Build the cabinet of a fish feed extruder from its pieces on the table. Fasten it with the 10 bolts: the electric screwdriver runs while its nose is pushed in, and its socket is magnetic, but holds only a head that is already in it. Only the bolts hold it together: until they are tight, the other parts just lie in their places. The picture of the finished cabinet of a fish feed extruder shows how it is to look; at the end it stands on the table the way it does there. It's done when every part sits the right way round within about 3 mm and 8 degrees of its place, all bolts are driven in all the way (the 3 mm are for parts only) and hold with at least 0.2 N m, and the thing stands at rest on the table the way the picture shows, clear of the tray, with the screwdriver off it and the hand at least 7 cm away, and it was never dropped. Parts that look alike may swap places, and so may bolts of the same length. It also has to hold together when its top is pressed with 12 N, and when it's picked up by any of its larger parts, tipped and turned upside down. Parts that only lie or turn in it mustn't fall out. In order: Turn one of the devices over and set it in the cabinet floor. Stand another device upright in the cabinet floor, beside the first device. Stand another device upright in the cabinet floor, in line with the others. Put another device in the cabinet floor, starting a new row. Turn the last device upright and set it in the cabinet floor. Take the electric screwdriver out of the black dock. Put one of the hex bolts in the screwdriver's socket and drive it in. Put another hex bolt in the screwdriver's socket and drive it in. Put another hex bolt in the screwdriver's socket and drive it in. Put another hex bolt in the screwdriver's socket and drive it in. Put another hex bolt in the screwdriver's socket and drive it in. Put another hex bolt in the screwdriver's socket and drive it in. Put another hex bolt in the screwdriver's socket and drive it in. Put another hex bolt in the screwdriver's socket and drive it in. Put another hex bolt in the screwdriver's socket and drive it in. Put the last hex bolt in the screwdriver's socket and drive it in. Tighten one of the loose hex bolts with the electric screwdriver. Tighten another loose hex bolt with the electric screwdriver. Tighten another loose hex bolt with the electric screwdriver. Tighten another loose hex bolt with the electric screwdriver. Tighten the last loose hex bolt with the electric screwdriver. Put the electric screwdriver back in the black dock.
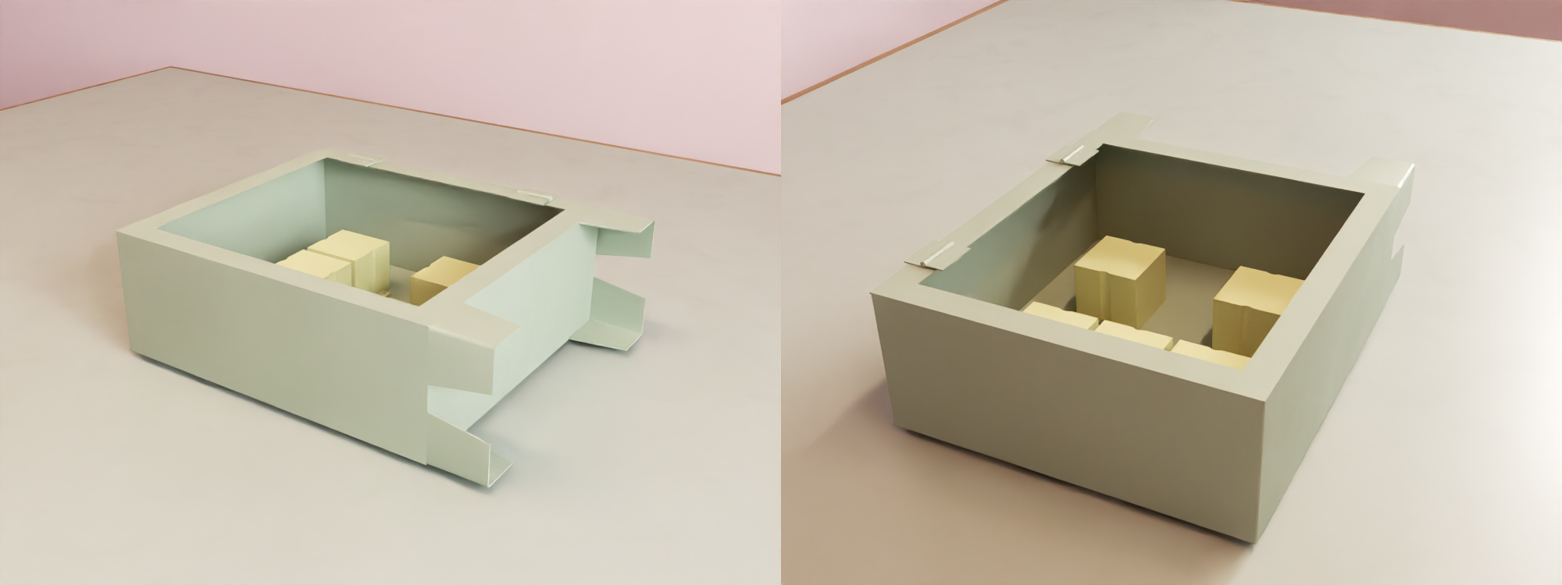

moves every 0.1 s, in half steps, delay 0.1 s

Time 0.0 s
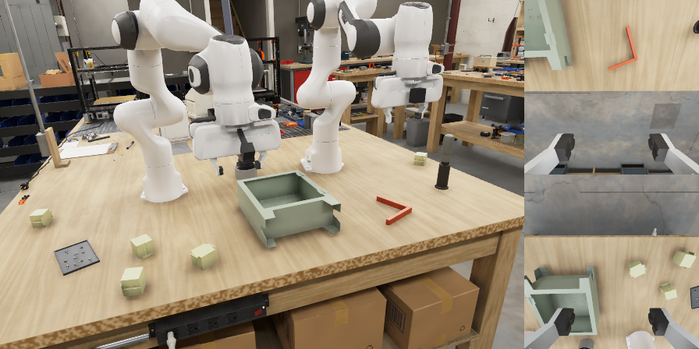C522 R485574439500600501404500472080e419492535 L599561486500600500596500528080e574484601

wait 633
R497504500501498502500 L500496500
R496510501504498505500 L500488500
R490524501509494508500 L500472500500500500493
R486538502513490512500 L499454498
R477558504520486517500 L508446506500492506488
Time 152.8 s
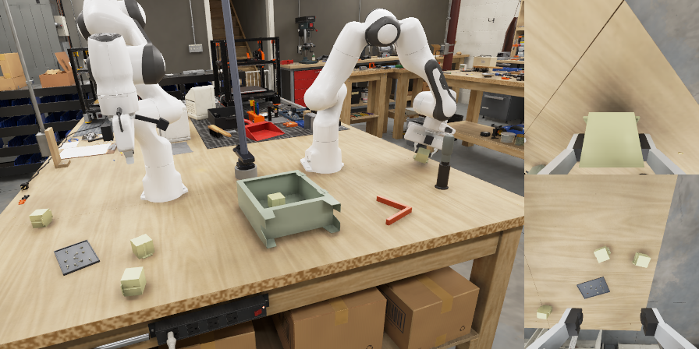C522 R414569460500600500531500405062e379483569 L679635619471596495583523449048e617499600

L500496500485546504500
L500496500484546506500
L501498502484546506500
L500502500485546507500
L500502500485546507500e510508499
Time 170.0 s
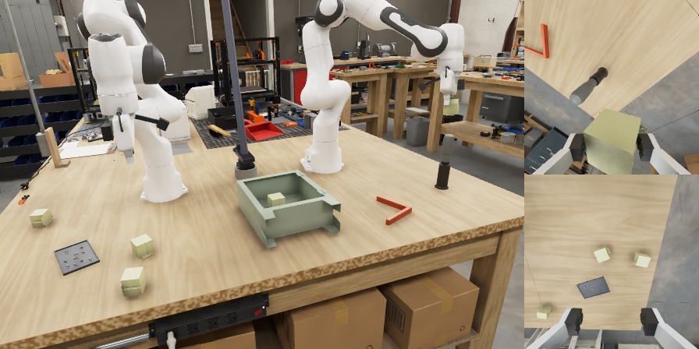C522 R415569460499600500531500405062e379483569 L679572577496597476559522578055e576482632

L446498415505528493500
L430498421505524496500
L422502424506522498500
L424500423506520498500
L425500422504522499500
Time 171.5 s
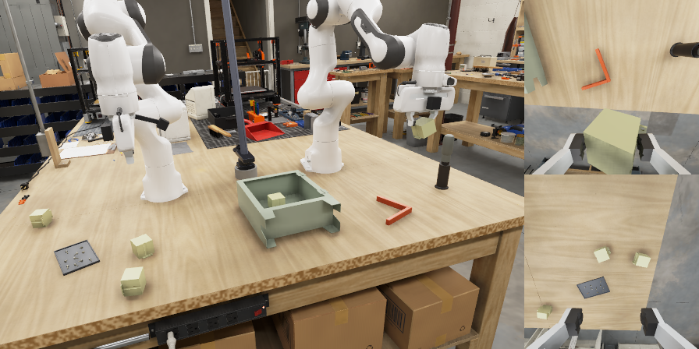C522 R415569460500600500531500405062e379483569 L623574515494600496596507528055e574481619

L418502438503522500500
L410502453506524500500
L401502474506526500500
L394500490504526502500
L391500498505526503500
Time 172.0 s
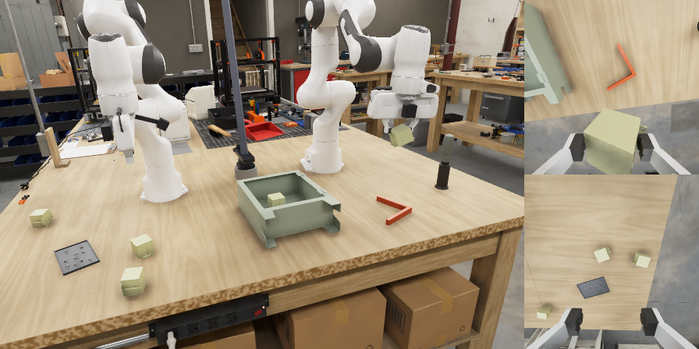C522 R415569460500600500531500405062e379483569 L600574503493600502600507506055e574482611

L391502501505526503500
L392502500505526503500
L394500498505526503500
L394500498507526505500
L395500503507526505500
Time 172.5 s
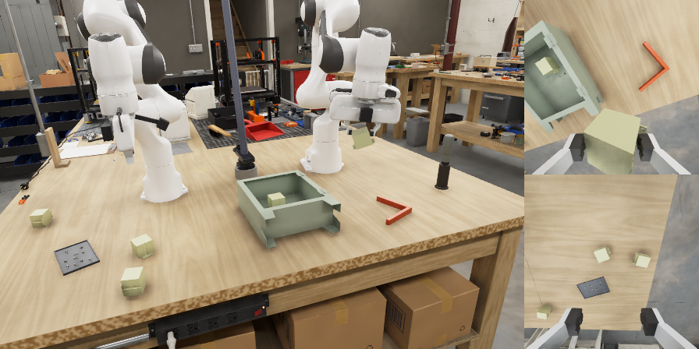C522 R415569460500600500531500405062e379483569 L571575503492599509598509482055e570482611

L396498504507526505500
L396496504505524506500
L395498503505524506500
L393498504505526506500
L394500508505530506500
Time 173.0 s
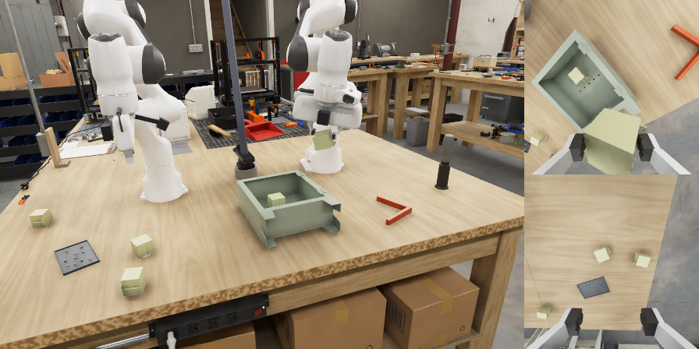C522 R415569460500600500531500405062e379483569 L543574504491598516591515461055e567482608

L398502516506534510500
L404504526509542513500
L412504535510548515500
L421502546510550515500
L426502552510550518500
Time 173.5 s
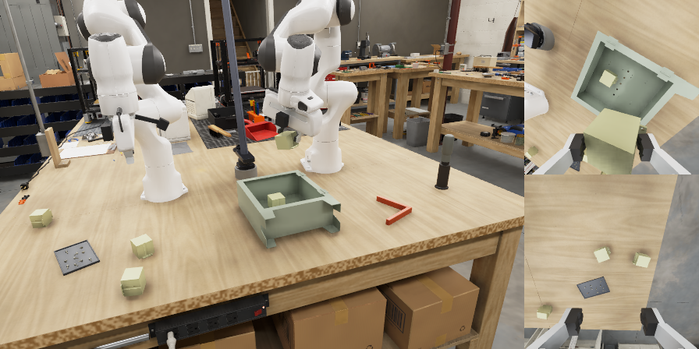C522 R415569460500600500531500405062e379483569 L517575511489596527568527432055e563484602

L426502552510550521500
L434514549510544521500
L447538537509534516500
L467560523505522512500
L485576510502510506500
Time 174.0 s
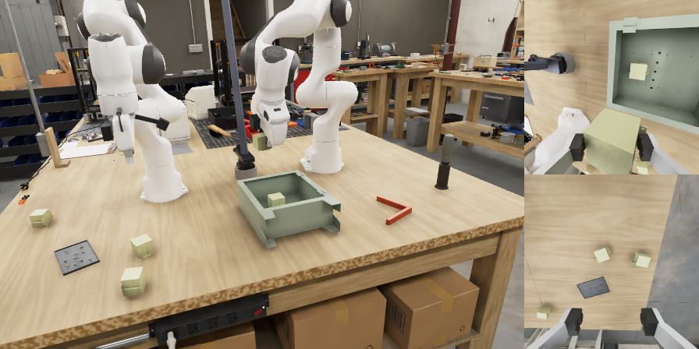C522 R415569460500600500531500405062e379483569 L501581522488591540531542414055e560484600

L497580503
L501586502
L501582502
L500578497
L499574496
